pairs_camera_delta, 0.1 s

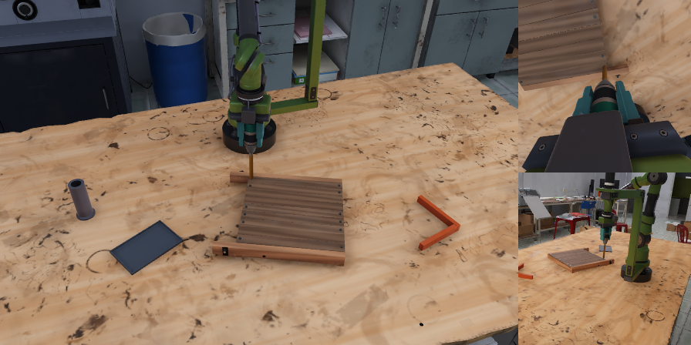R -21 -83 1187, 0 78 63, -99 -7 9, 35. Camera 857, 0 -77 -64

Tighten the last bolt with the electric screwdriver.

position x=+0 y=+3 z=+3 grip=-34
